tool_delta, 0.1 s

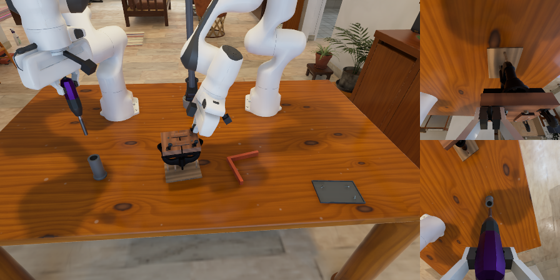R -382 312 613, 0 100 -1, -33 -1 -94, 32. L -44 507 696, -40 91 -7, 18 0 -98, 6. Camera 669, 1 63 78, 100 -1 0

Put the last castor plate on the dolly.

R500500499500500500491 L500500499500500500497
